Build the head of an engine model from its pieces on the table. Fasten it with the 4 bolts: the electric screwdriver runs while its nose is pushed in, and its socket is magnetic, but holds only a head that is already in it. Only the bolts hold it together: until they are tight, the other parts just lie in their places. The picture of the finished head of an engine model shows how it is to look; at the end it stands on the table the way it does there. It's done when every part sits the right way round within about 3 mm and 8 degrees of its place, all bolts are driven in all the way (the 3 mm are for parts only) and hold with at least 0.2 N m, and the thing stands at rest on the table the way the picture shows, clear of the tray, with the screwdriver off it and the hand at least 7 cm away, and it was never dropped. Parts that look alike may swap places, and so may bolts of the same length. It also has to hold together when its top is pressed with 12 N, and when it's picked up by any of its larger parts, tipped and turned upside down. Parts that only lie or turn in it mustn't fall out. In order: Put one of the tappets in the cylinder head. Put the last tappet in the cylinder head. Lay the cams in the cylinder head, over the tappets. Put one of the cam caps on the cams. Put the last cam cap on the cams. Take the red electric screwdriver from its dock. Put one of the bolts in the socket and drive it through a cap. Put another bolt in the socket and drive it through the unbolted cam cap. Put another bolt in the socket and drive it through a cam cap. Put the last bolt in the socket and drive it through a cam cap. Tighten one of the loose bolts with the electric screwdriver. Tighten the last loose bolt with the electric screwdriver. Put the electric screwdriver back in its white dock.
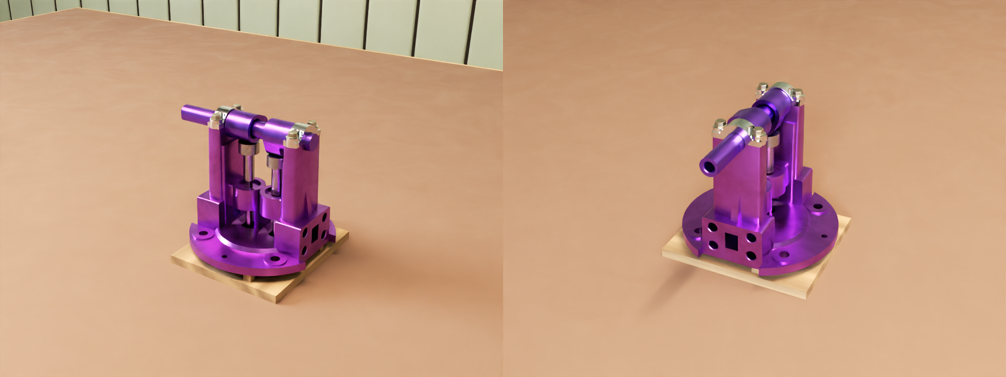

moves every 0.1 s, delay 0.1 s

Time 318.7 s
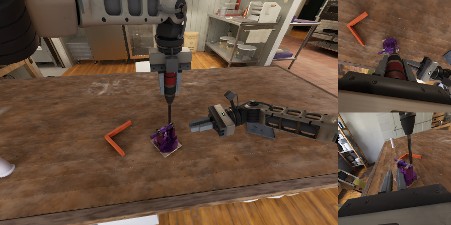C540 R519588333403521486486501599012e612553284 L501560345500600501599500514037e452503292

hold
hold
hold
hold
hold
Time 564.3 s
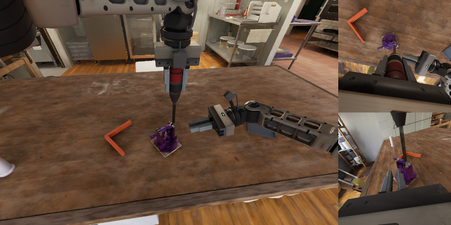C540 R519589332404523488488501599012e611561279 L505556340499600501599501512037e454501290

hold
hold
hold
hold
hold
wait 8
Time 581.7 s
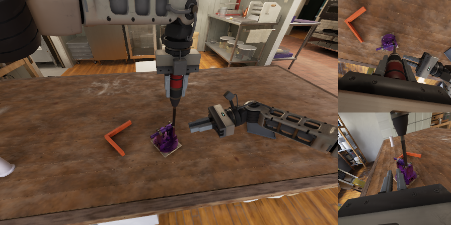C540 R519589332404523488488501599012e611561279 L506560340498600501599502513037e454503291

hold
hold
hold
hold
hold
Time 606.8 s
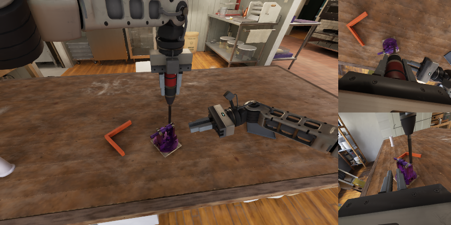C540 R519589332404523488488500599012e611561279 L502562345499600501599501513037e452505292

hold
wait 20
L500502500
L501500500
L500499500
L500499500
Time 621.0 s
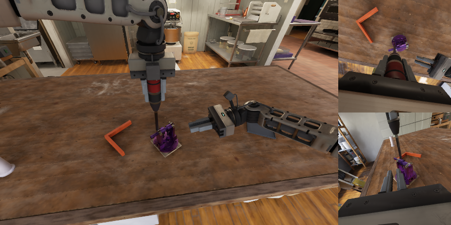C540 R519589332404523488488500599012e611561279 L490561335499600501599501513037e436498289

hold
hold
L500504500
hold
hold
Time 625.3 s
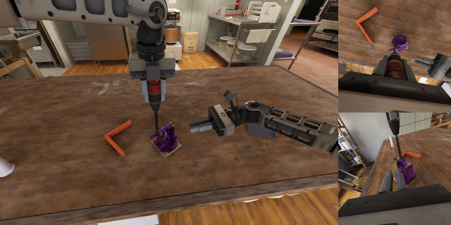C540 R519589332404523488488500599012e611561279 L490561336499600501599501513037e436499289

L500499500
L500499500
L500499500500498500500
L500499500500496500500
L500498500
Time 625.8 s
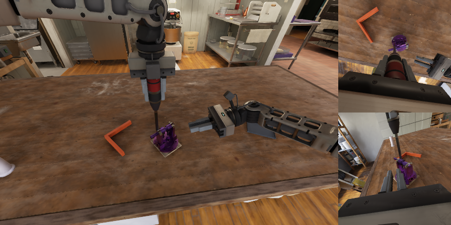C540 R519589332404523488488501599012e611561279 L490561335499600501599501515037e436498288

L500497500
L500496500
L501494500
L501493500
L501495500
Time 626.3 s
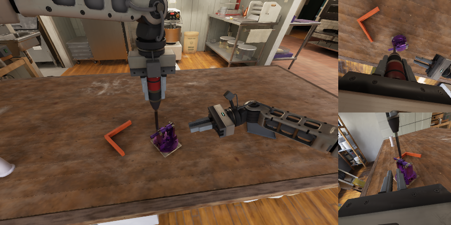C540 R519589332404523488488501599012e611561279 L490559335499600501599501517037e436498288

hold
hold
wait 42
R500501499500500500513 L499498499
R497504496501500496500 L497493499e499494497
R492509493501501491540 L494486498
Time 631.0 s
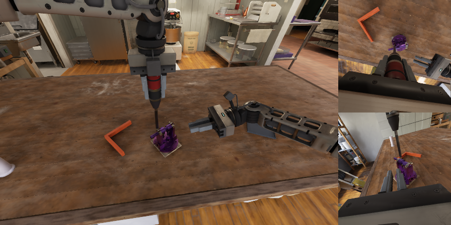C540 R519589331404524488488501599024e611561279 L490558335499600501599501516037e436497288

R486513489502502486500 L480487495
R482517486503502481518 L463493492
R482516486503502481500 L450496490
R485514487502503483507 L446496489
R490510490502502488500 L446497489500501500500
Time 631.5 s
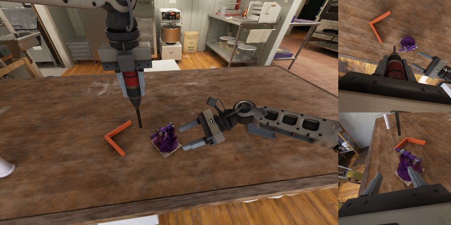C540 R511597326414551492490500600077e611556283 L473554332499600501599500517037e424494283

R493506493502501492503 L448499489e461500478
R496504495501501495500 L448499490
R498502497500501497500 L448497491
R499501499500500498500 L447497491
L447497489499501501500
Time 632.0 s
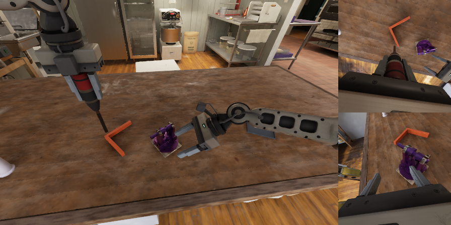C540 R508600323421561495493499600080e610553285 L445554327500600501599500516037e402495271

L446496487e472508471
L446495486
L446496487500500500500
L447496488
L447496488500501500500e482511475
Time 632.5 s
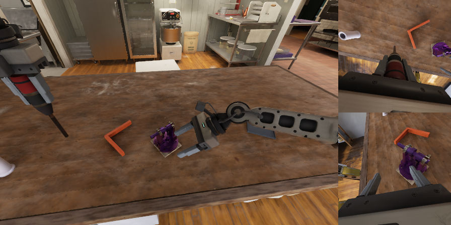C540 R508600322421561495493499600080e610553285 L416552320499600501599501515037e386501256

L448494489
L447495490
L445496492
L446497492
L448498491
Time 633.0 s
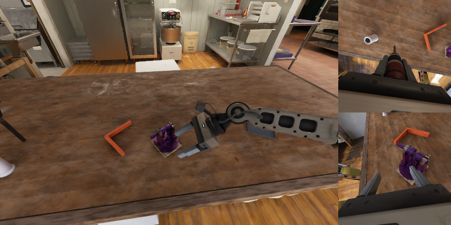C540 R508600323421561495492499600080e610553286 L387550315500600501599500514037e379507244

L449498491500501501500e496505491
L449497491
L454497491
L462499492
L477502496
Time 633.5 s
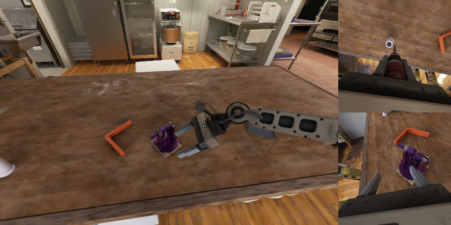C540 R508600323421561495492499600080e610553286 L361550309500600501599500513037e376511240

L490505500
L498505501
L501504500
hold
hold
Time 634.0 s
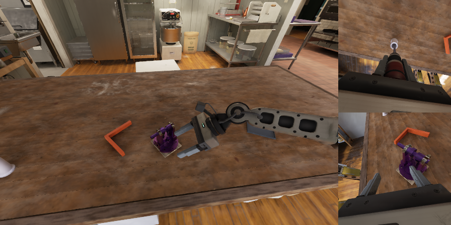C540 R508600323421561495492499600080e610553286 L357553309499600501599501513037e376513240

L500499500
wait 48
L500503500
L499511500
L499520500
L501527500
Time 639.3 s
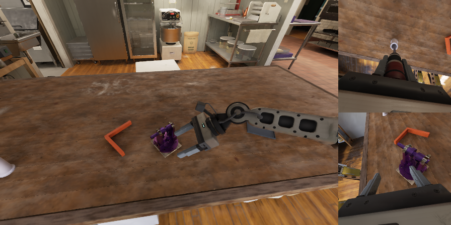C540 R508600323421561495492499600080e610553286 L356556309499600501599501513037e375514240

L502531500
L501534500e496517496
L500534500
L500533500
L500526499
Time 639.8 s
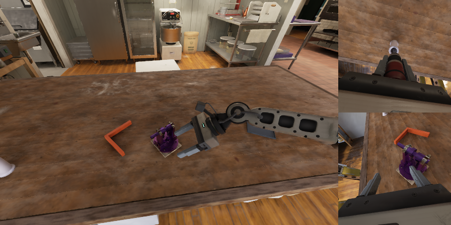C540 R508600323421561495492499600080e610553286 L357574309499600500599501513037e374521238

L500517498
L500510498
L499508499
L499507499
R500501500 L498509500
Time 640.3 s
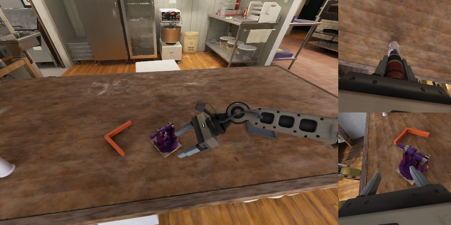C540 R508600323421561495492498600080e610553286 L357581309499600501599501513037e373523238

hold
L498510500
hold
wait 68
L498508499
L498505498
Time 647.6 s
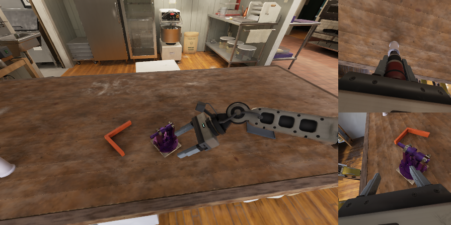C540 R508600323421561495492498600080e610553286 L356581309499600501599500513037e373523239

L498502498
L498499499
L498497499
L500495500
L500495500
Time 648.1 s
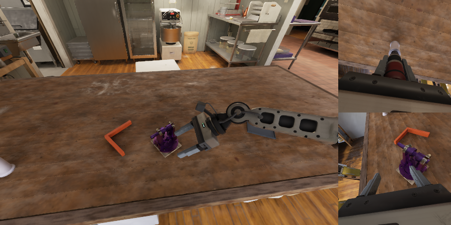C540 R508600323421561495492499600080e610553286 L356581308499600501599501513037e373523237

hold
hold
hold
L501500500
L500501500
L500501500
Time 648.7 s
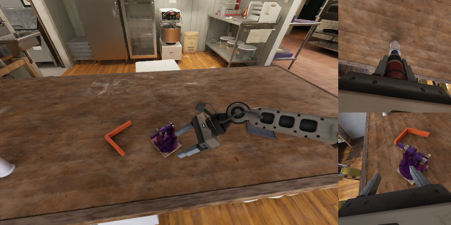C540 R508600323421561495492499600080e610553286 L356580308499600501599501513037e373523237

hold
hold
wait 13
L500501500
L500502500
L501502499
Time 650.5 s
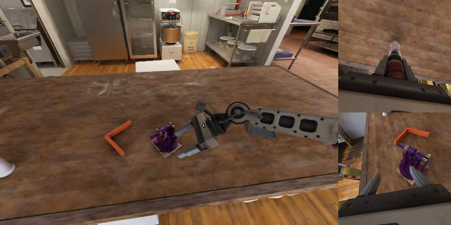C540 R508600323421561495492499600080e610553286 L356581308499600501599501513037e373523238

L501502499
L500502500
L500503500
L500503500
L500502500
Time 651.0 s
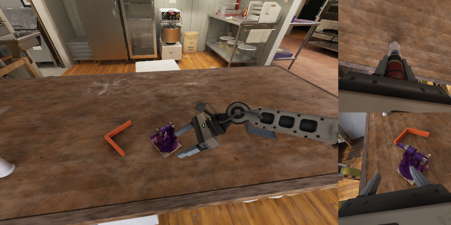C540 R508600323421561495492499600080e610553286 L356583309499600501599501513037e373524237

L500502500
hold
L500500499
hold
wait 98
L500500499500500500523
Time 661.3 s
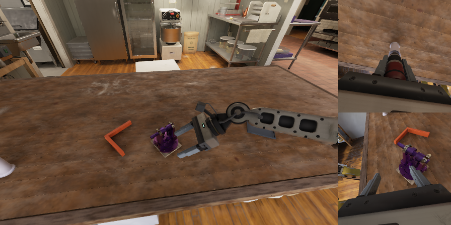C540 R508600323421561495492499600080e610553286 L356583309499600501599501513037e373524238

hold
hold
hold
R501497499 L500497500
R503490496 L500490500
R505481492 L501480501
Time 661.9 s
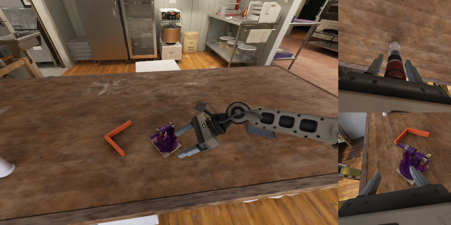C540 R508599323421561495492499600080e610553286 L356583309499600501599501513060e373524238

R508472488 L501469501
R511464486 L500462501
R513459485 L499463500
R513460485 L499469499
R510466487 L500479500
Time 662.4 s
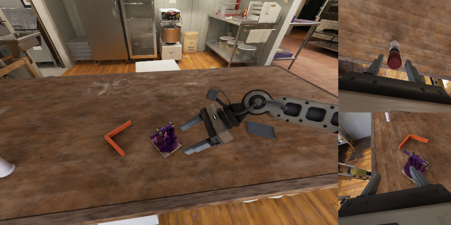C540 R513584317421561495493498600080e617545280 L356567309499600501599501513060e374520238

R507474490 L501487500
R504483494 L501493499
R502489496 L500496499
R501493498
R501496499
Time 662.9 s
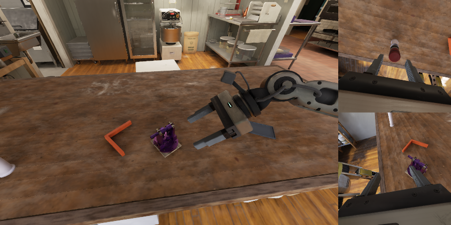C540 R516571312421561495492499600080e620540275 L356560309499600501599501513060e374519239

R501498499 L500500500
hold
hold
hold
hold
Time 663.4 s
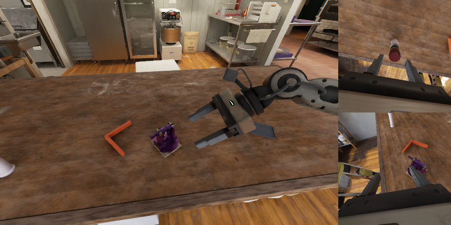C540 R517570312421561495492498600080e621540275 L356560309499600501599501513060e374519239

hold
hold
hold
hold
hold
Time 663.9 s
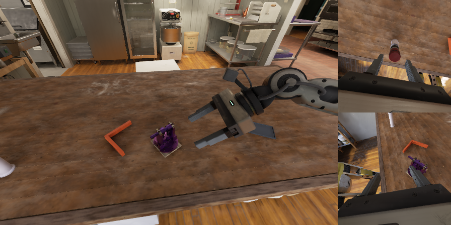C540 R517570312421561495492499600080e621540275 L356560309499600501599501513060e374519239

done
